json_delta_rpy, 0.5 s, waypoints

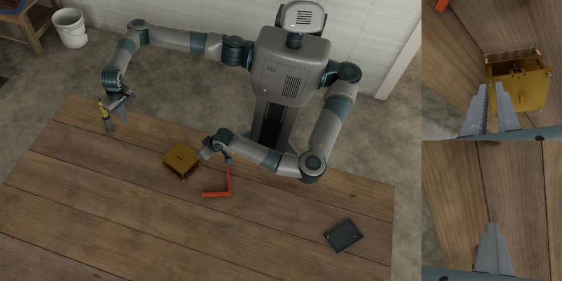R 442 -623 216, 0 0 -100, 95 -30 0, 0. L 438 -264 119, -16 -43 -89, 93 -36 0, 14. Base. Camera 1239 27 1468, -54 -17 -82, -32 95 2

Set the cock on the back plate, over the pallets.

{"right": {"position": {"x": 0.1, "y": -0.1, "z": -0.1}}, "left": {"position": {"x": -0.8, "y": 0.2, "z": 2.3}, "rotation": {"roll": 0.4, "pitch": 0.0, "yaw": 0.0}}, "base": {"forward": -0.1, "left": -0.2, "turn_left": 0.0}}
